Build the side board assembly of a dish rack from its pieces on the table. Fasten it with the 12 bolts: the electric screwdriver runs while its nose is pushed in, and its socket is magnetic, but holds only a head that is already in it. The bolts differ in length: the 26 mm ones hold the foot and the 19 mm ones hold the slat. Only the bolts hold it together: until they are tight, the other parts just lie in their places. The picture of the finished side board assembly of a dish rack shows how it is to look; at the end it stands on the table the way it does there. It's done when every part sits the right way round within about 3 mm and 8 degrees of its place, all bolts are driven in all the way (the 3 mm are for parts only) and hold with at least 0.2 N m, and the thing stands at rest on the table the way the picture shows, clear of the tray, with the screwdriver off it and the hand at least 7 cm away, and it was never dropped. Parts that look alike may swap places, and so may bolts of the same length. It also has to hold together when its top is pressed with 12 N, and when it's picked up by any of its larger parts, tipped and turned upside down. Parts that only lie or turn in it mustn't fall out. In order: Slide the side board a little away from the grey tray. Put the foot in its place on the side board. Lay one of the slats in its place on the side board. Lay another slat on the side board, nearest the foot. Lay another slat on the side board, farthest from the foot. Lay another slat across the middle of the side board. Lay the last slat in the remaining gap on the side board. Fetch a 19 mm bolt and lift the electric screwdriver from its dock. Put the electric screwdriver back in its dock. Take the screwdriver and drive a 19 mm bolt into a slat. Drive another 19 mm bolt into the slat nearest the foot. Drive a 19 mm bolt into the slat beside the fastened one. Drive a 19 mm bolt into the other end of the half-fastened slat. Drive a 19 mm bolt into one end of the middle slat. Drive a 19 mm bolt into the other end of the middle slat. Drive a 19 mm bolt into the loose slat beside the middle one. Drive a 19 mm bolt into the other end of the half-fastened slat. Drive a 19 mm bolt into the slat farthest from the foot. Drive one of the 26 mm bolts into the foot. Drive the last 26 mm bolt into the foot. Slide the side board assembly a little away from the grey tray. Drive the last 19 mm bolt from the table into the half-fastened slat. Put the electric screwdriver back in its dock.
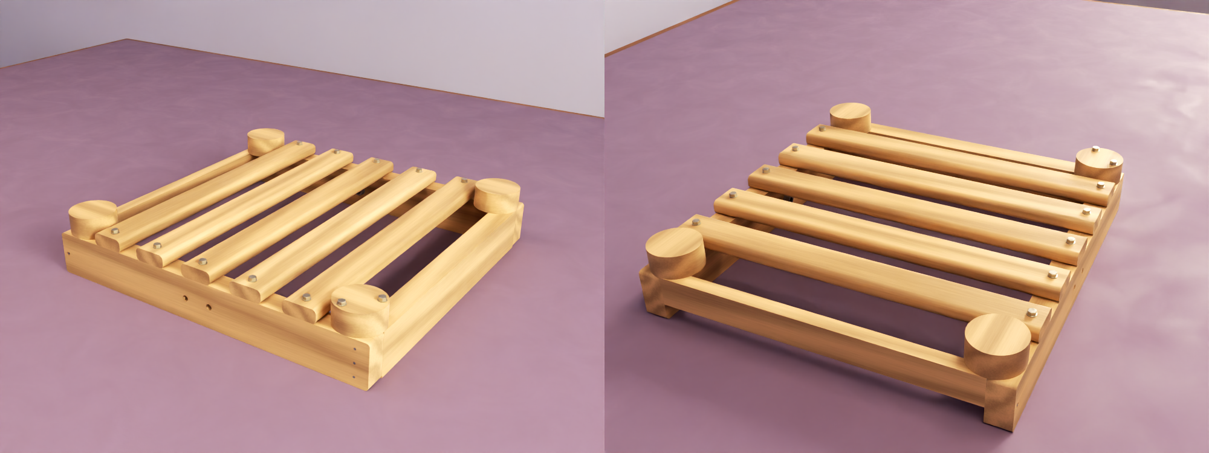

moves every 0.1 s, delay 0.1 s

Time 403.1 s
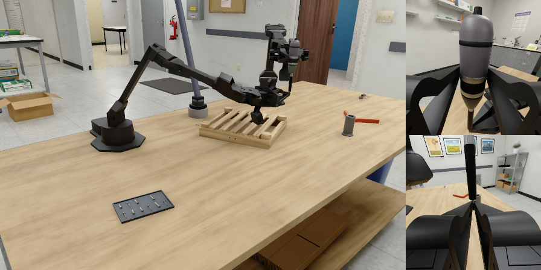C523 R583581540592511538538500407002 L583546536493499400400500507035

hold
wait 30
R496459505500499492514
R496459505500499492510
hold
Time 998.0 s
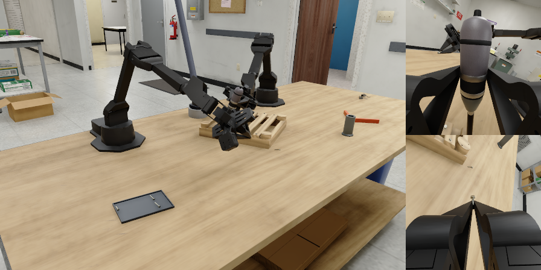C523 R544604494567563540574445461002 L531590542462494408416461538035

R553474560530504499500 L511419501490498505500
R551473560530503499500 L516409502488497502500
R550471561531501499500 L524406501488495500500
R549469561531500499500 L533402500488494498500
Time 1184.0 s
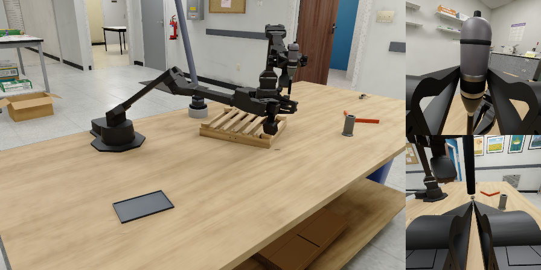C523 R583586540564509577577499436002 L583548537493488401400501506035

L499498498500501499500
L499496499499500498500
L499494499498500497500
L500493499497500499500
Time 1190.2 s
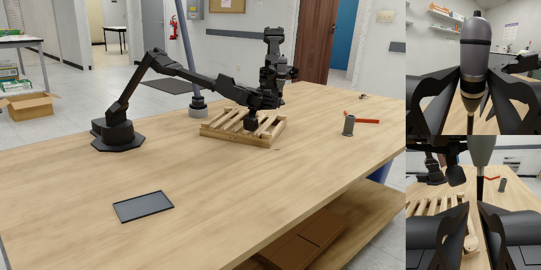C523 R562587532562537569576496435012 L569562532486485402401501514035

R443497484469505509500 L464520491494506502500
R438498479466504508500 L476516495494504502500
R435497475464504507500 L487512497495502502500
R433493470463502505500 L494505499496501502500
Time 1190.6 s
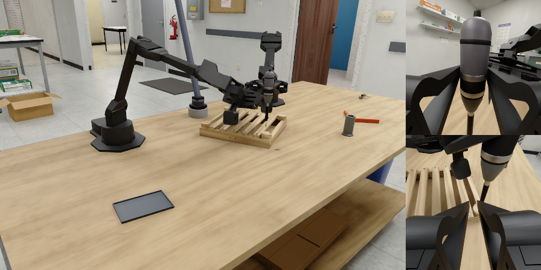C523 R544593527557565550575485435012 L560574529481484403402501519035

R432488466463501504500 L498498500
R431484463463500503500
R432480462463499503500
R433476461463498504500
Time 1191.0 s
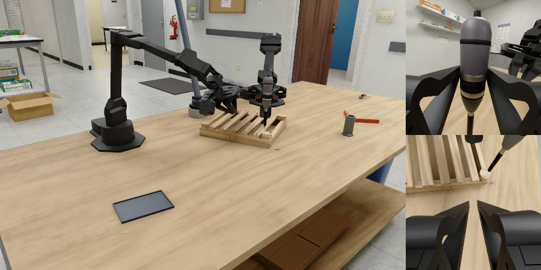C523 R523593516550584522577468445012 L560577529481483403402501519035

R434473461464498505500
R436472462466498506500
R439472463469498506500
R448476469475499506500
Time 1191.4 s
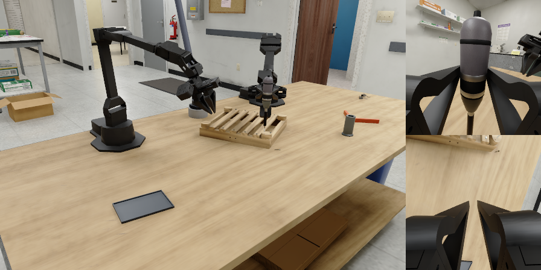C523 R504588505542590492582458461012 L560577529481483403402501519035

R459481476481500505500
R473485485487500503500
R484488492
L499487501
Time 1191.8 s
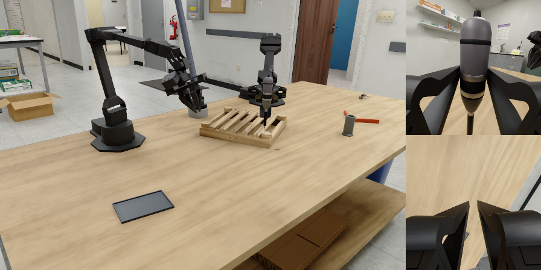C523 R494585499537590478585458468012 L560577529481483403402501519035

hold
hold
hold
hold
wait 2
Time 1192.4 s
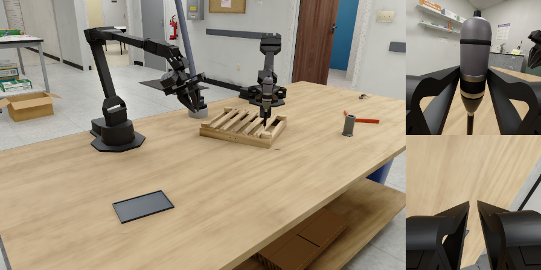C523 R494585499536590477585458469012 L560577529481484403402501519035

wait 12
R498491500
hold
hold
hold
hold
hold
hold
hold
hold
hold
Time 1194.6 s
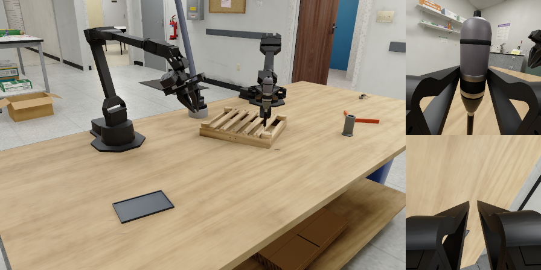C523 R493585499536590477585458469012 L560578529481484403402501519035

hold
hold
hold
hold
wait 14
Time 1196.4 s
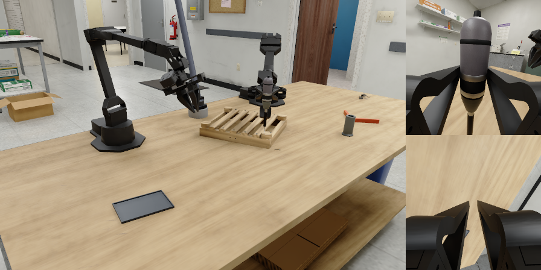C523 R493585499536590477585458469012 L560578529481484403402501519035

hold
L500485501496500502500
L500488500
L500493499497500502500
L500496499
hold
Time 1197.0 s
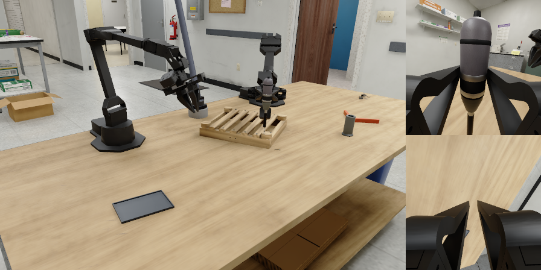C523 R493585499536590477585458469012 L560579529481484403402500519035

hold
hold
hold
hold
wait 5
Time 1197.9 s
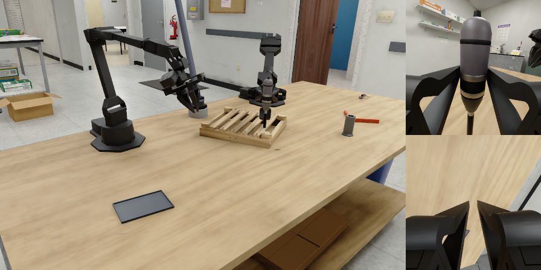C523 R493585499536590477585458469012 L560579529481483403402500519035

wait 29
L501486500
L502469503495500501500
L503454506492500502500
L503451506
L503456505493499501500
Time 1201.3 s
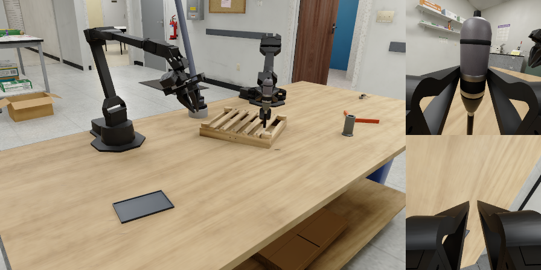C523 R493585499536590477585458469012 L560579529481483403402500520035

L502473502496499501500
L502489498499499500500
L501491498
L500491498
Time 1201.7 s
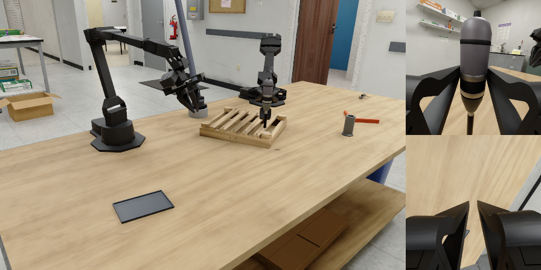C523 R493585499536590477585458469012 L560580529481485403402500519035

hold
hold
hold
hold
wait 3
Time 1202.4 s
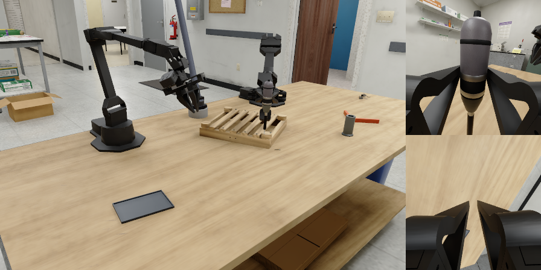C523 R493585499536590477585458469012 L560581529481486403402500519035

hold
hold
hold
hold
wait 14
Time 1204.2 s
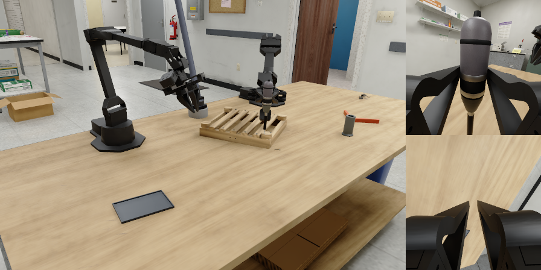C523 R493585499536590477585458469012 L560581528481486403402500519035

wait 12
L500485499
L500487499
L500490499496500501500
L500491499
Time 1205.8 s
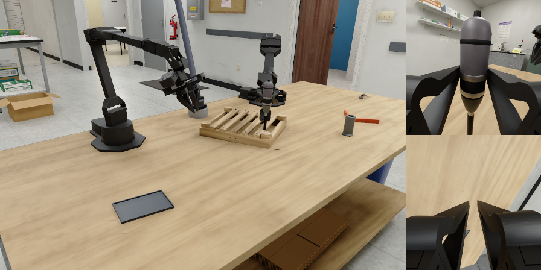C523 R493585499536590477585458469012 L560582528481486403402500519035

L499492499
L499492499496501501500
L499490500496501500500
hold
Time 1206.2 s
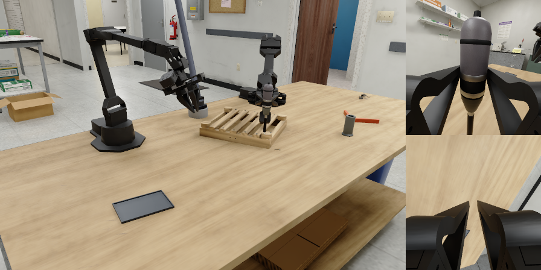C523 R493585499536590477585458469012 L560584528481485403402500519035

hold
L501487500497500502500
L501489500
L501490500498500501500
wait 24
L500491500
hold
hold
hold
hold
hold
hold
hold
hold
hold
hold
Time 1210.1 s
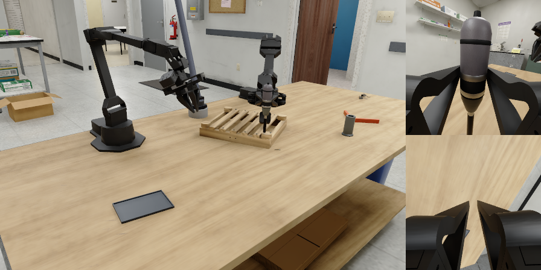C523 R493585499536590477585458469012 L560584528481485403402500520035

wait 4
L500494500499500500500
L500499500
L499501499500500499500
L499502499
L499503500
L500503500
L500504500
L500504500501500499500
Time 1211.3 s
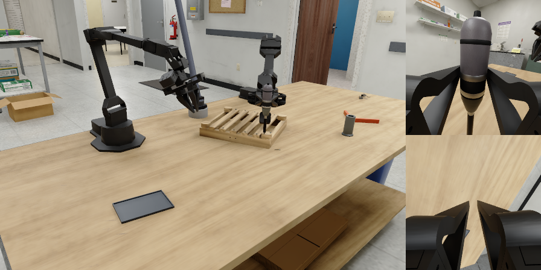C523 R493585499536590477585458469012 L560584528481485403402501519035

L500505500
L500506500
L500507500502500499500
L500508499
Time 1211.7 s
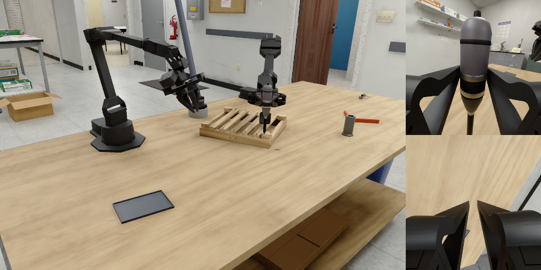C523 R493585499536590477585458469012 L560584528481485403402501520035

hold
hold
hold
hold
